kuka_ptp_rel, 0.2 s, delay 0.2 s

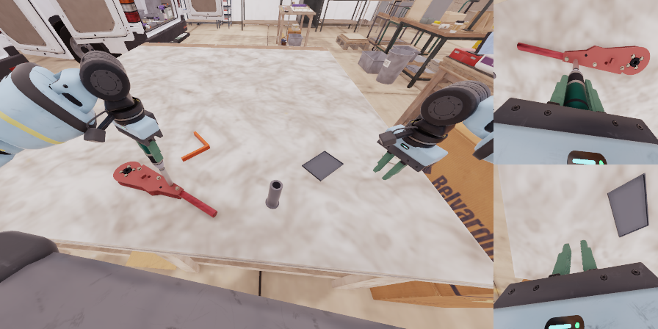R joints 124 52 -96 92 94 -88 98, 553 -319 153, 0 1 -100, 85 53 0, 19. L joints 103 60 -62 110 87 -106 26, 475 329 188, 0 0 -100, 36 93 0, 30. Torso joints 381. Base. Head 10 49. Camera 200 13 520, 65 11 -76, 17 -98 0

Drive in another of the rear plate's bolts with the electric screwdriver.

R: PTP_REL {A1 0.00, A2 -0.07, A3 0.00, A4 -0.07, A5 0.00, A6 -0.01, A7 0.00}
L: PTP_REL {A1 -0.24, A2 0.00, A3 -0.08, A4 0.01, A5 -0.19, A6 0.24, A7 -0.03}
L: GRIP(0.0)
